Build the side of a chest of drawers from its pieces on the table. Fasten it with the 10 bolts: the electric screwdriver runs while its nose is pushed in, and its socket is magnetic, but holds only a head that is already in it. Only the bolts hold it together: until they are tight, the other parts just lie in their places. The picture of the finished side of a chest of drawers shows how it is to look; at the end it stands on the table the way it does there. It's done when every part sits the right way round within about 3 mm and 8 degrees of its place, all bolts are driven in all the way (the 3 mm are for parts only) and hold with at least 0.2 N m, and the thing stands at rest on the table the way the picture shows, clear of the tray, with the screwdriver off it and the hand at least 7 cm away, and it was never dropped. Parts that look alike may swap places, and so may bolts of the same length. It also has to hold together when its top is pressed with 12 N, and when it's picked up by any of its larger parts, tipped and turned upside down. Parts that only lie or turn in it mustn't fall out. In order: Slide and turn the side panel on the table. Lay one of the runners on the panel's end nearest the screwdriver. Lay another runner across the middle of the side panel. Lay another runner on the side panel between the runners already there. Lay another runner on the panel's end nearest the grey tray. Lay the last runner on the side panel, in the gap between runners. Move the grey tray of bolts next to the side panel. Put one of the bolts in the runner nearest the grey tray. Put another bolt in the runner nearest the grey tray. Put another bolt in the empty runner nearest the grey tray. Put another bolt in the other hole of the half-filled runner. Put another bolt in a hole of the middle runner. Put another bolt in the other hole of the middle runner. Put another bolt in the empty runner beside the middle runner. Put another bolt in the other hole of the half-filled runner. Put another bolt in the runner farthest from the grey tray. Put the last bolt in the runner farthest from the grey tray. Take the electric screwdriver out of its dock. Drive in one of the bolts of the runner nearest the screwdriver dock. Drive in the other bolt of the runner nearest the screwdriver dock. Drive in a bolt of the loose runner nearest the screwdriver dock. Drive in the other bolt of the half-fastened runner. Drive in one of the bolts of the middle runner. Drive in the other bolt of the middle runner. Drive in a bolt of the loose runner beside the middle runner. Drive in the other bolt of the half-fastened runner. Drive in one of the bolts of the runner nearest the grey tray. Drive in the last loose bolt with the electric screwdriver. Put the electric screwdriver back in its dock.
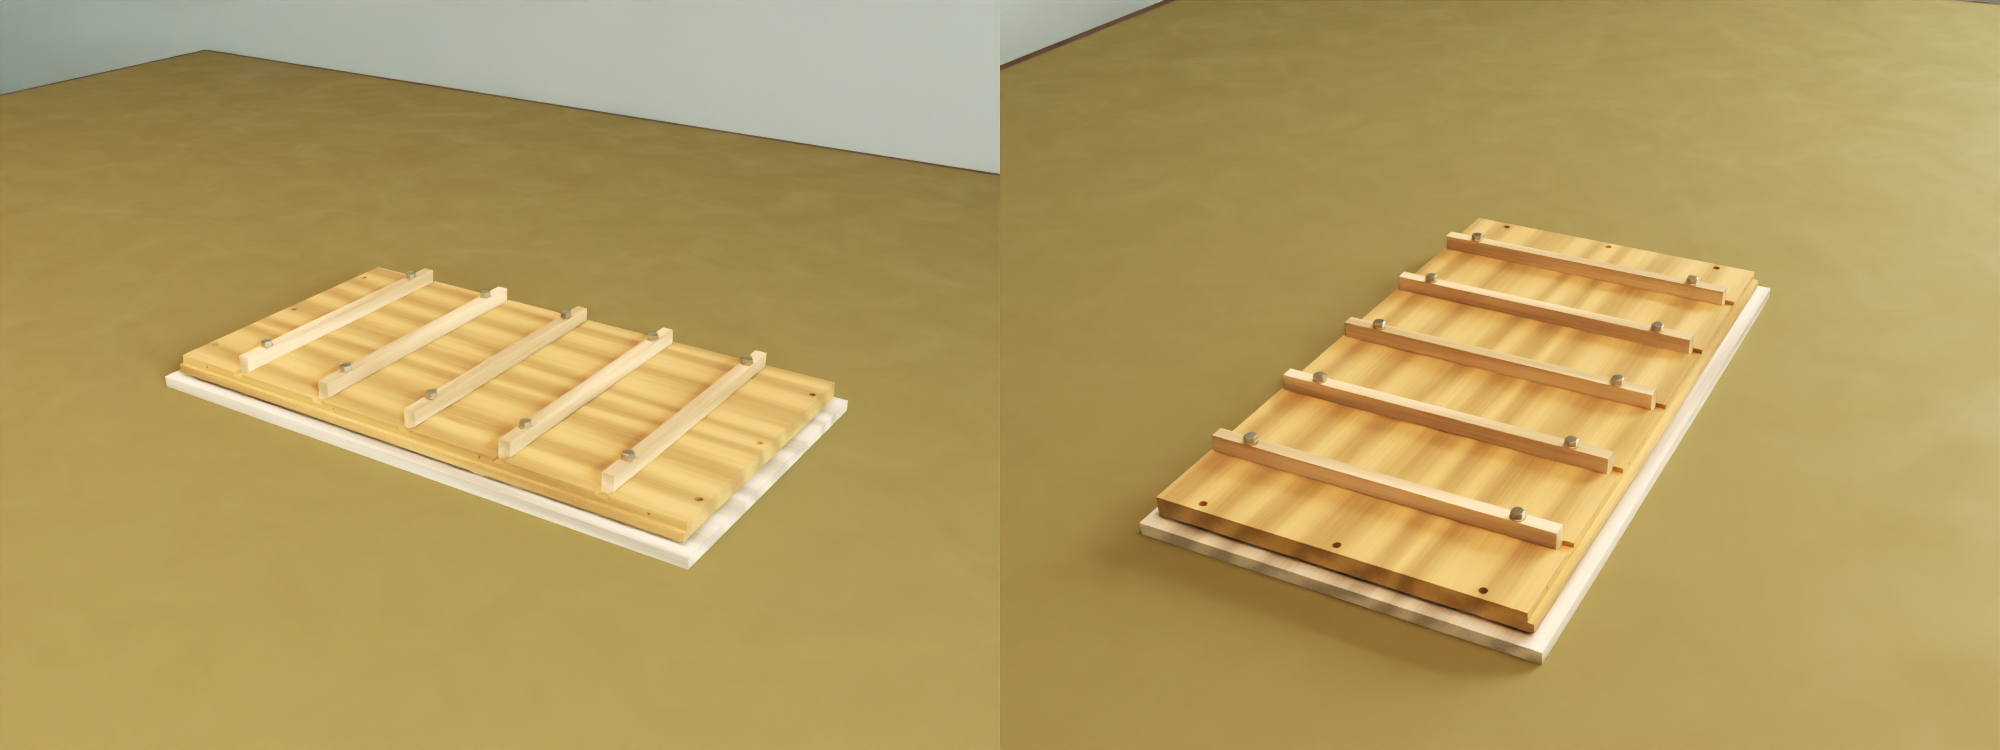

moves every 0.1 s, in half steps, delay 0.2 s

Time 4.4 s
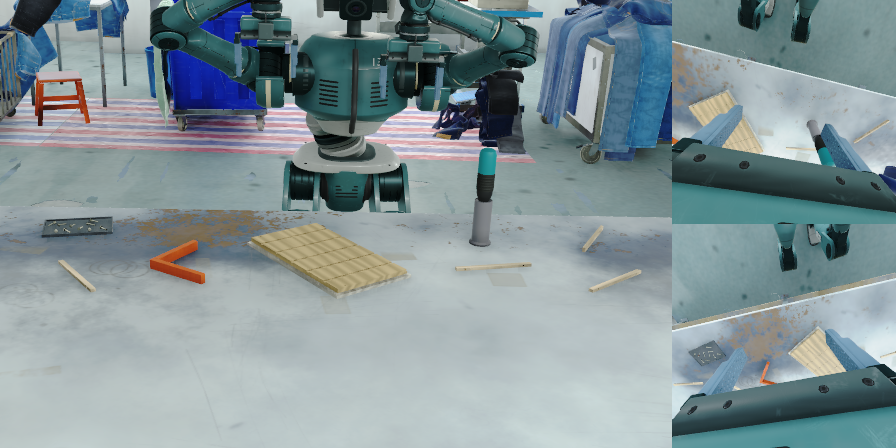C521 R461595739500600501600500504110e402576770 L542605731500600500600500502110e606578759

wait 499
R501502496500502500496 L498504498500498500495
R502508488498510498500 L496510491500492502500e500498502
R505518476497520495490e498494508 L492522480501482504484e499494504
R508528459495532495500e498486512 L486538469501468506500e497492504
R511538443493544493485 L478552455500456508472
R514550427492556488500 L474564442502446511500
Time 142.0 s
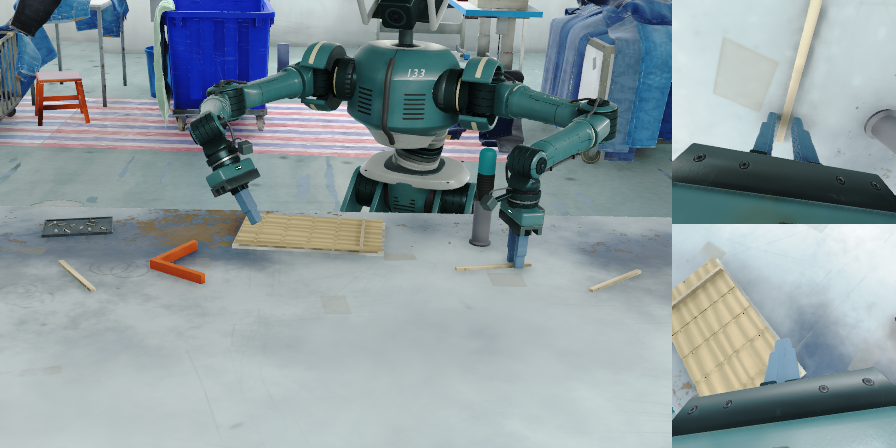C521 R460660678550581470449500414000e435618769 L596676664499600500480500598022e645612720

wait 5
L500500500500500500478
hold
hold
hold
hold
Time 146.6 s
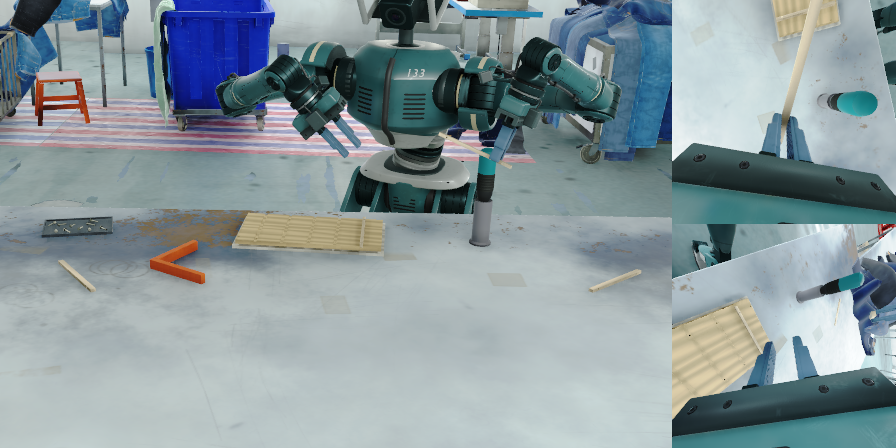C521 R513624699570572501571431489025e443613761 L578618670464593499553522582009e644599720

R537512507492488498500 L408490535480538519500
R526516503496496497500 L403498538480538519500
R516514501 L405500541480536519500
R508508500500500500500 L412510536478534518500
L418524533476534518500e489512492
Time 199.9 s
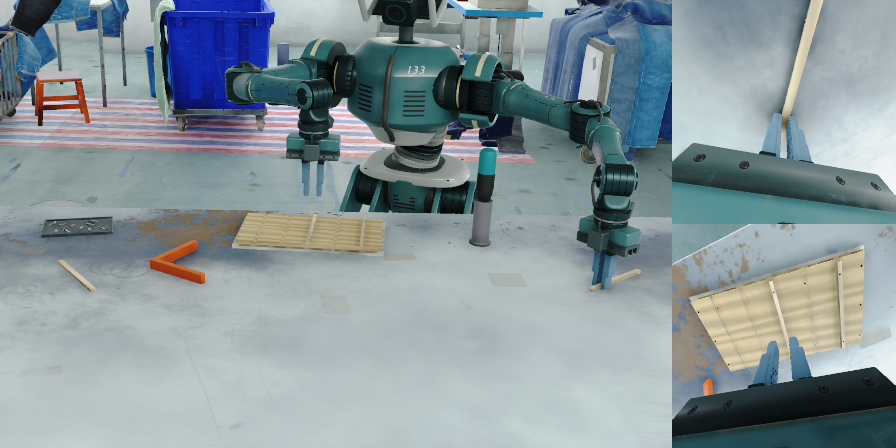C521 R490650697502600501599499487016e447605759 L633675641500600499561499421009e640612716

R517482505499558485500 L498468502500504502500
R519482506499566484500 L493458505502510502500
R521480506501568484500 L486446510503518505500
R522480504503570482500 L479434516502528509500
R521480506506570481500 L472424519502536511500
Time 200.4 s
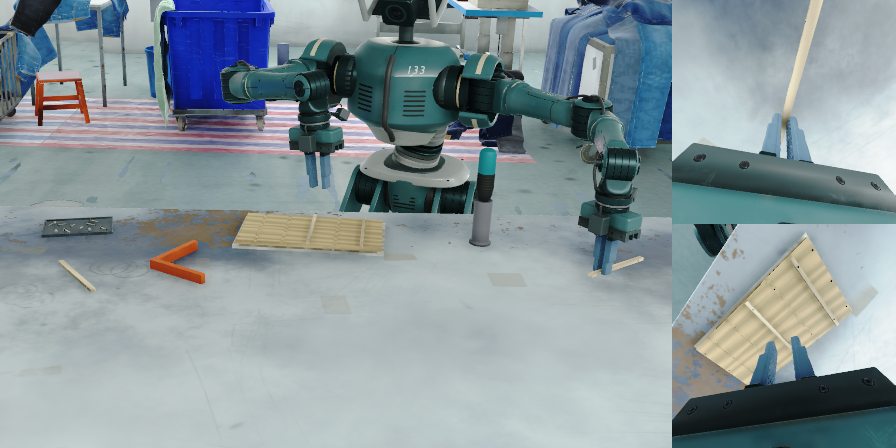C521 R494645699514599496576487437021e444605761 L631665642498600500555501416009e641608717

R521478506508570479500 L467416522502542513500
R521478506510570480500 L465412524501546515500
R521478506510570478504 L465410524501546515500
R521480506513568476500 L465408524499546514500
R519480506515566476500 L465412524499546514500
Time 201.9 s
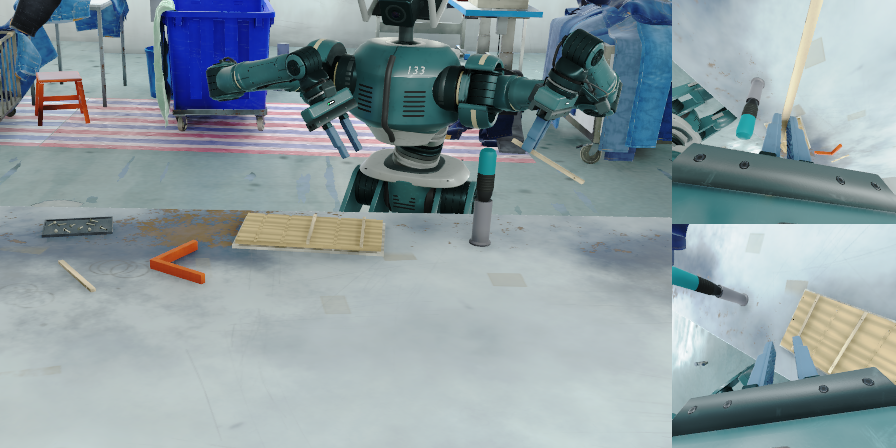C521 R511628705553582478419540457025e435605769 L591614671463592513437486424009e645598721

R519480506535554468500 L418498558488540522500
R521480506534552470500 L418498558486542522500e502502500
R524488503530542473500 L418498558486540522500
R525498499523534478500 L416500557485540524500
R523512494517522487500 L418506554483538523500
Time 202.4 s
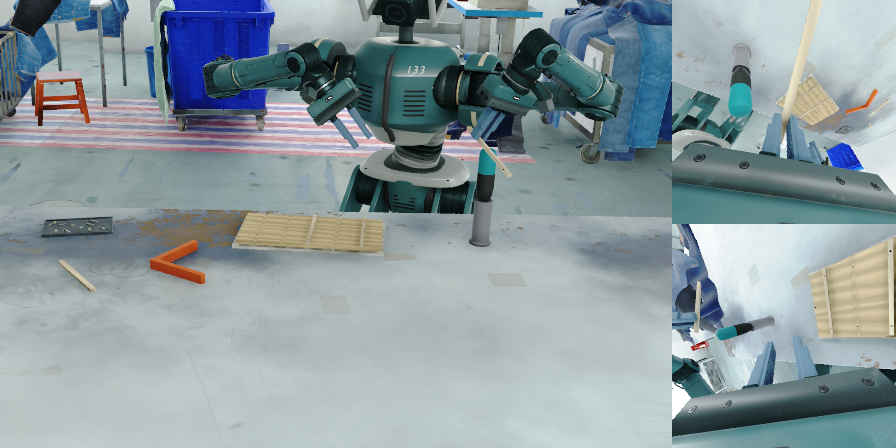C521 R517622707563573473427567513025e433604771 L568613688453586518418464456009e646599721

R524518492509512494500 L423514552481536523500
R520518492 L427528551481536525500
R513514494 L430542548481536525500
R507508495 L431554544479536524500
L435560541479534524500
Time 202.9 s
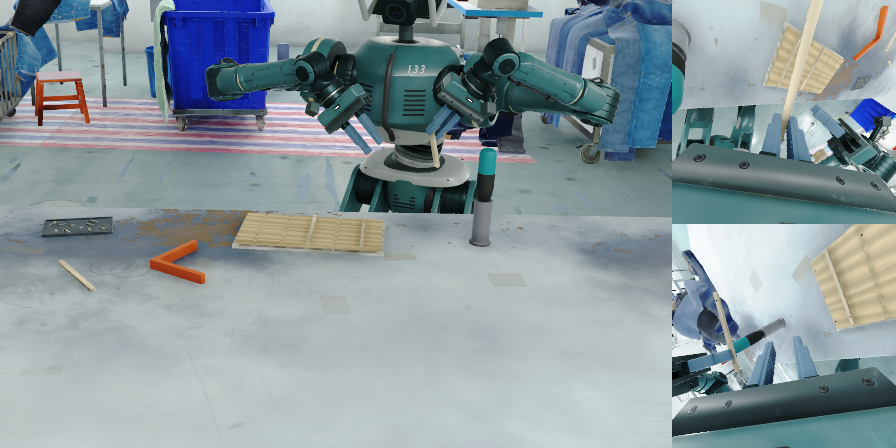C521 R523626705564571472434570527025e435606769 L548619702442578523419441495009e643603719

L444558538481530523500e493522495
R502500500 L456548530482526519500
L470532521487518514500
L481520513494510509500
L491512504497504504500
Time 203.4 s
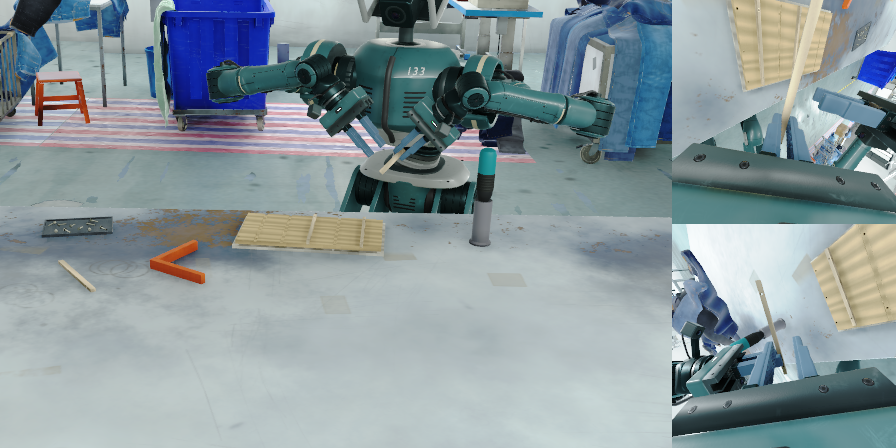C521 R523626705564571472434570527025e435607768 L534633712435571526434430527009e641609716

L498504502
hold
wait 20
R500502500
R504506499500500498495
R509510496
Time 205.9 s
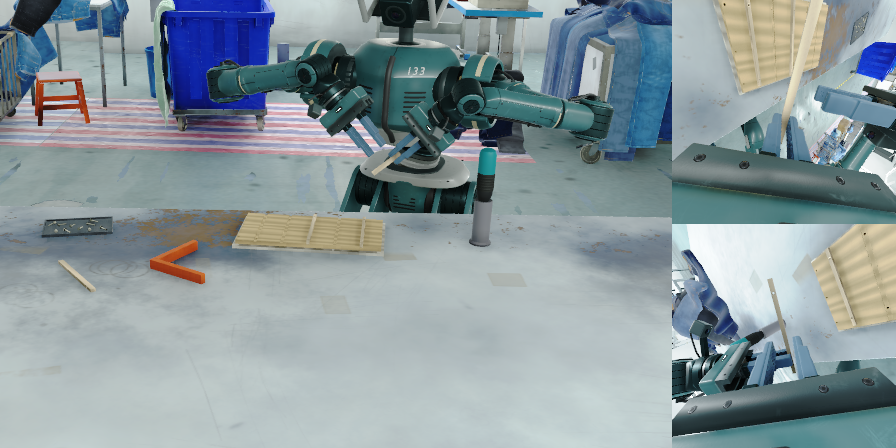C521 R523627705564571472434570527025e435607768 L533634712434570527436429529009e640610716

R513516494
R515518495
R515516495
R515514495
R513514494500498500503
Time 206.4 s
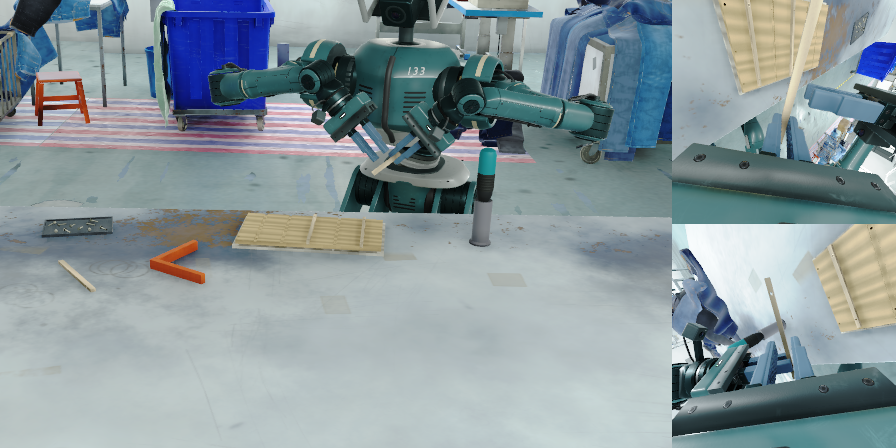C521 R526630704565571472435571527020e437609766 L533634712434570527436429529009e640610716

R507510495
R505506497498500500496
hold
hold
R500500500
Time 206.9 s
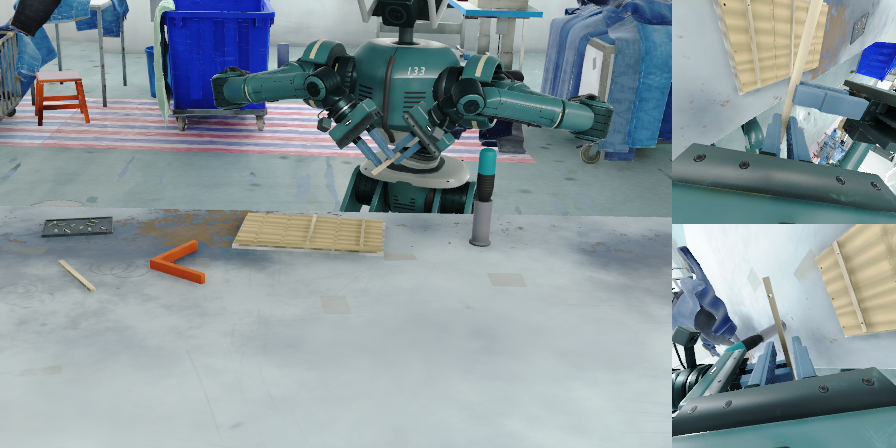C521 R529633703565570472435571526018e439610765 L533634712434570527436429529009e640610716

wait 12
R498498500
R498498500500500500482
R500500500
hold
hold
hold
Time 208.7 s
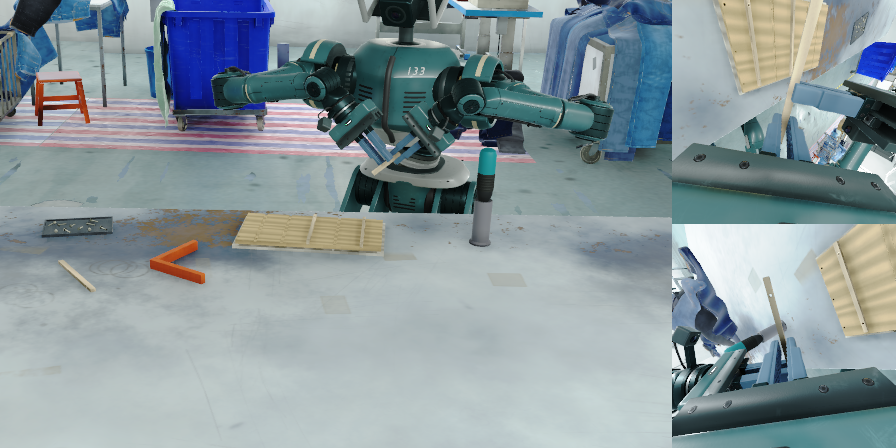C521 R529633703565570472435571526006e438610765 L533634712434570527436429529009e640610716

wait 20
L500500500500500502517
hold
L500502500500500500500
hold
hold
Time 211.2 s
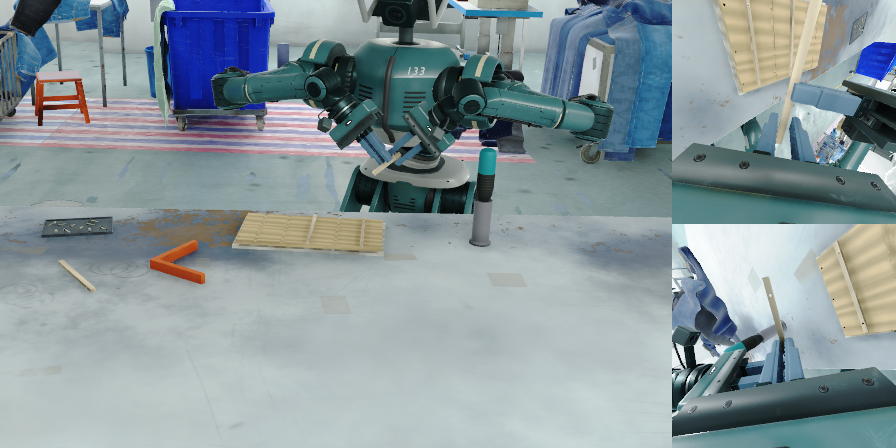C521 R529633703565570472435571526005e438610765 L533634712434570527436429529026e640610716

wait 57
L502498500
L504494499
L509488496
R498500500 L516484493
R494506499501498504500 L520480492
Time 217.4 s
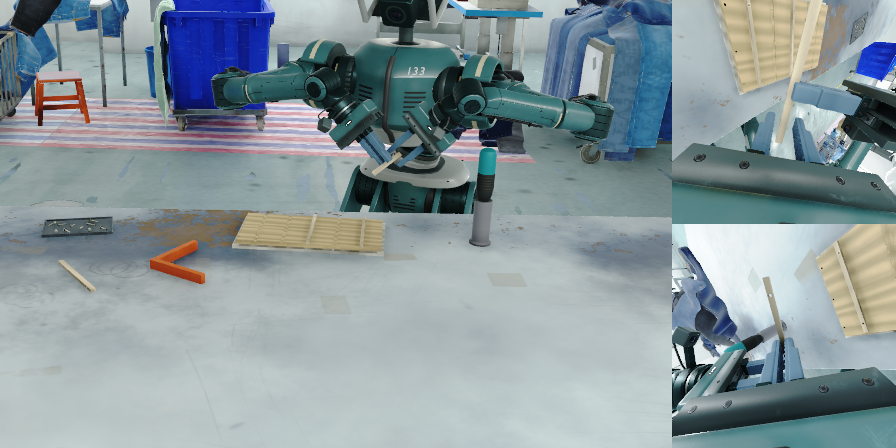C521 R529633703565570472435571526005e438610765 L534633712434570527436429529026e641610717

R486516499504496511500 L522478490
R472532497506492523500 L520480492
R458548494506486534500 L516480493
R443564491510482545500 L511486496
R433574489513478551500 L507494497
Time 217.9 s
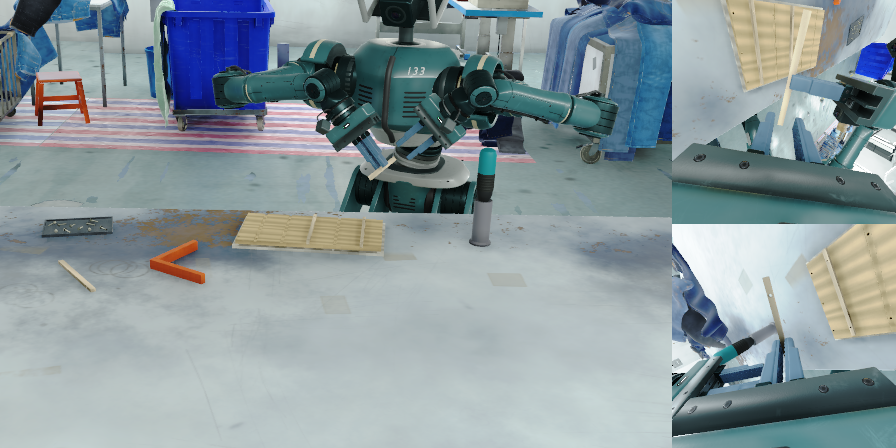C521 R524638702557579477425561524005e440608764 L539628710434570527436429529026e644608719

R433572487513478551500 L504498499
R439568488513480547500
R451558493511482537500
R466548496507488526500
R480542498503494515500
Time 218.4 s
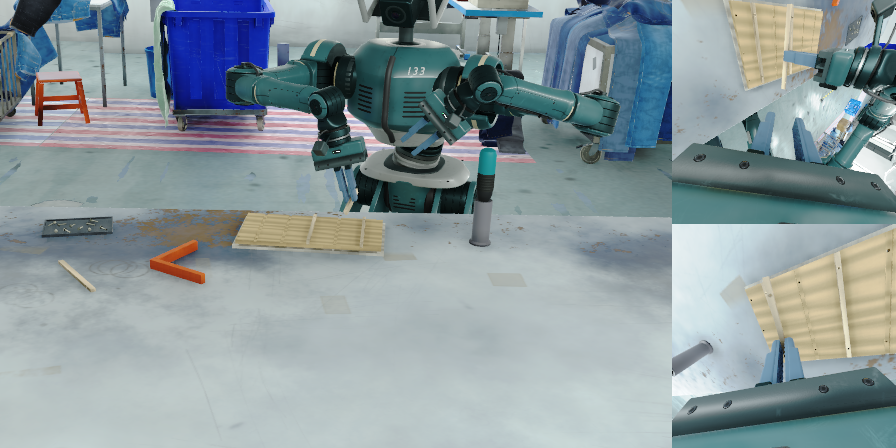C521 R506658699517598497402517510005e450605757 L541626709434570527436429529026e644608719

R492534498503498507500
R498528500
R500522500500500500500
R500514500
R500508500
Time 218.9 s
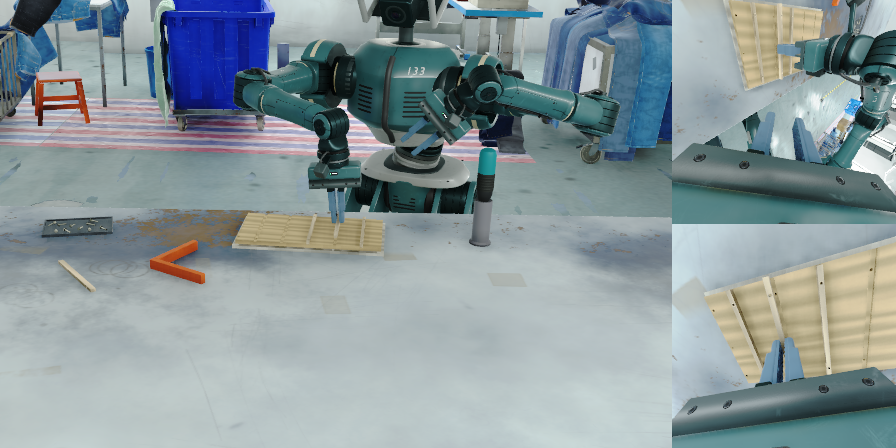C521 R504667698510600500401510507005e452609756 L541626709434570527436429529026e644608719

R500504500
hold
hold
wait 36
R500502502498500500500
R500504502498498500500
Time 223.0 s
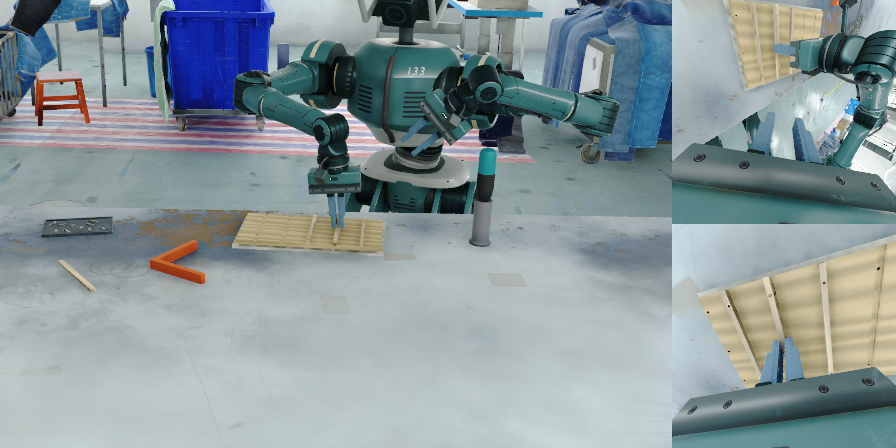C521 R504668698510600499401510507005e452609756 L541626709434570527436429529026e644608719

R498506502
hold
R500504500
R500506500
R500506502
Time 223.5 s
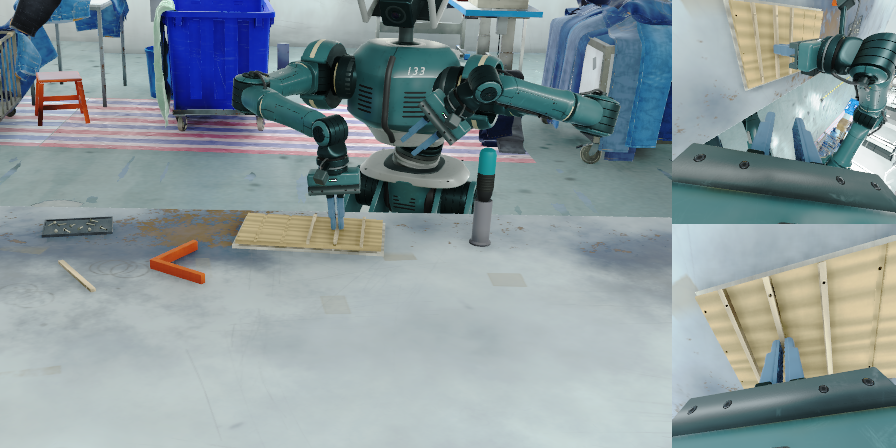C521 R503669698510599499401510506005e451610756 L541626709434570527436429529026e644608719

R498506502
hold
R496506501500500500500
hold
R494506501
R496506501499500504500
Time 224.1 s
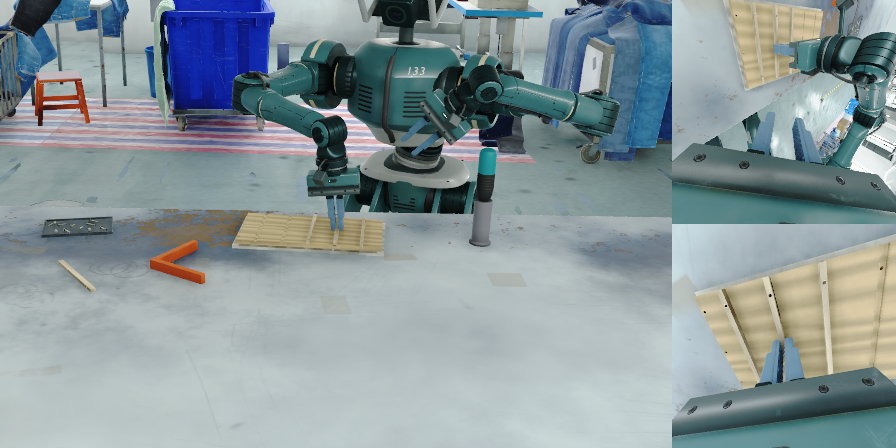C521 R503670698511599498401511507005e451610756 L541626709434570527436429529026e644608719

R496504501500500508500
R496502501502500511500
R496504501502500511500
R496504501502500511500
R498506500502500511500
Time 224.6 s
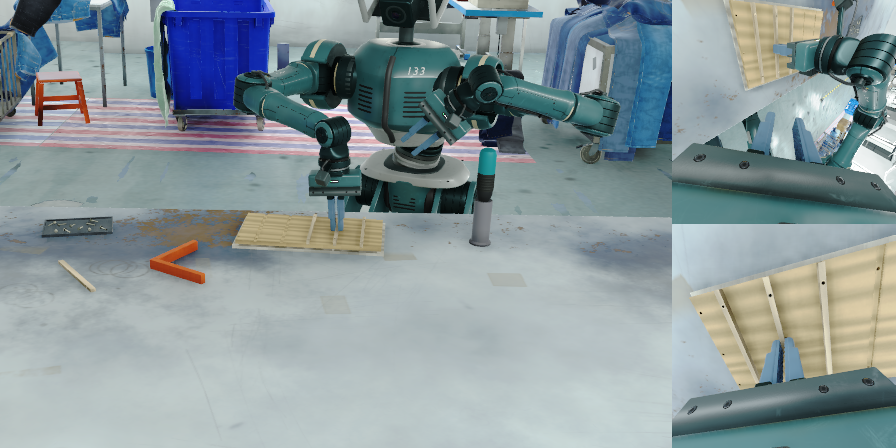C521 R503670699505600499400505506005e453609755 L541626709434570527436429529026e644608719

hold
R500504500
hold
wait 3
Re500514500
Le500496500
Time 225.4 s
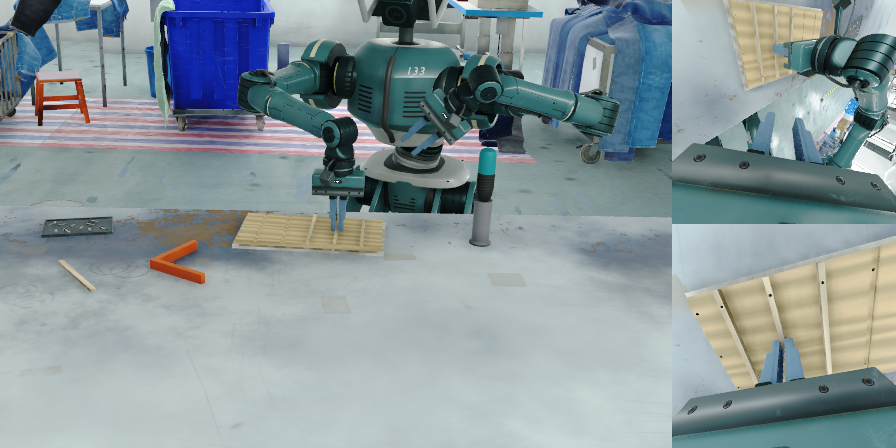C521 R503670698501600499400501507005e455608754 L541626709434570527436429529026e644608719

Re500506500
hold
hold
hold
hold
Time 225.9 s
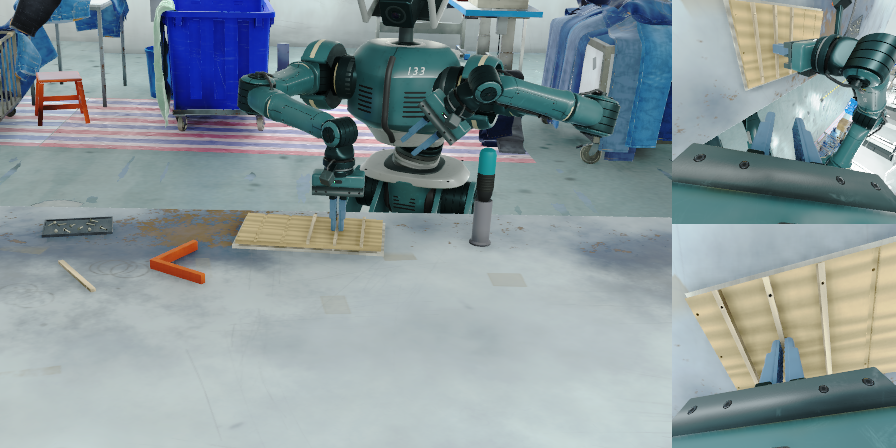C521 R503670698501600499400501507005e455610754 L541626709434570527436429529026e644608719

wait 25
R500504500500500500514
R500504500500500500511
hold
hold
hold
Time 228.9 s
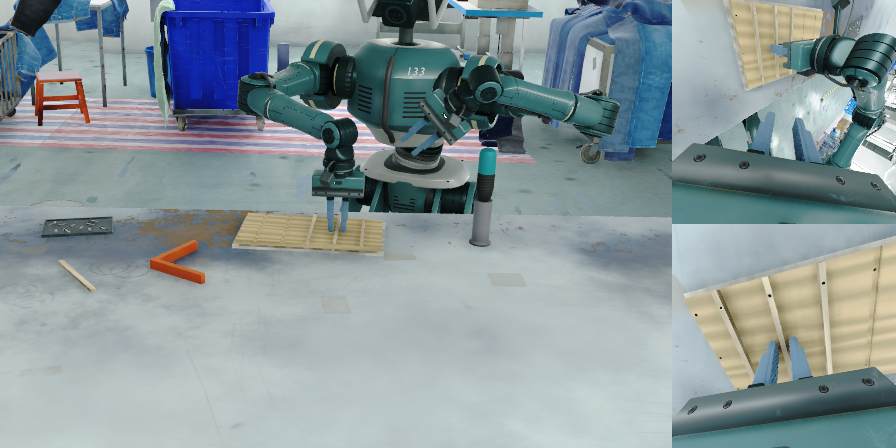C521 R503671698501600499400501507016e455610754 L541626709434570527436429529026e644608719

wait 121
R500496502
R500492502
R500486500
R500480498
R500472500
R502464500
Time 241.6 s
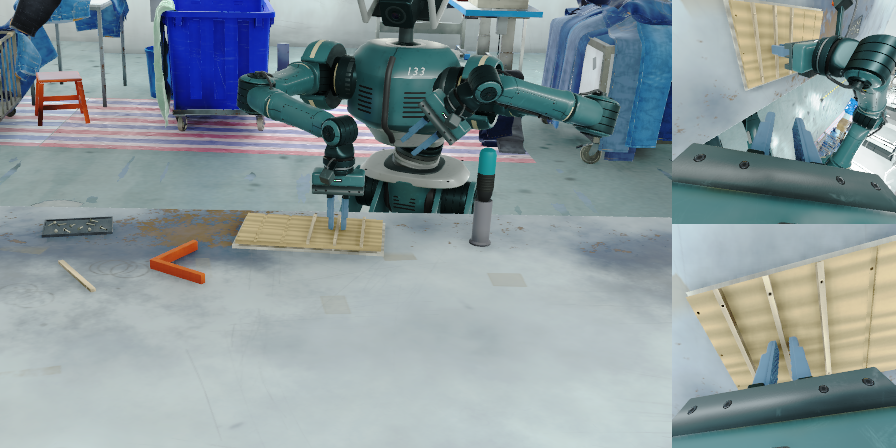C521 R503668699501600499400501507016e454608755 L541626709434570527436429529026e644608719

R500454500
R500448500
R500448500
R500456500
R500468500
